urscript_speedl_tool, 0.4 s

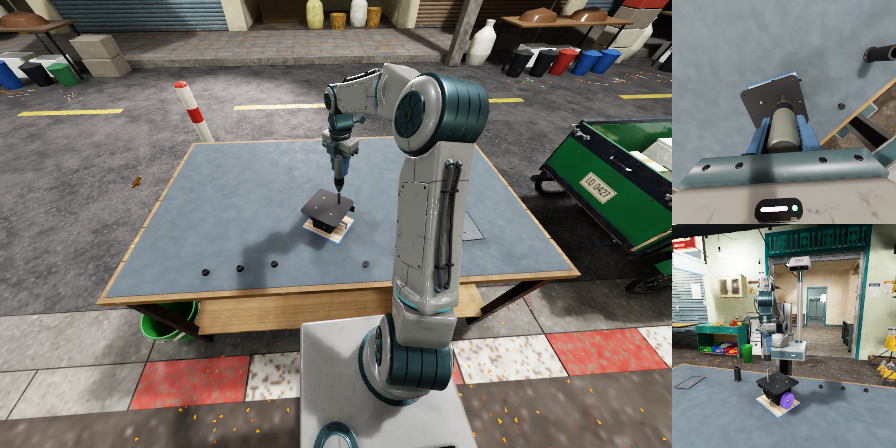R 12 477 618, 0 100 -1, 74 -1 -67, 36. Base. Camera 757, 0 78 62, 100 0 0

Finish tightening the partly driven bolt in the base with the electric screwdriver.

speedl(in_tool([0.000, 0.000, 0.006, 0.00, 0.00, 0.00]), a=5)
rq_move(195)
set_base([0.000, 0.000, 0.000])
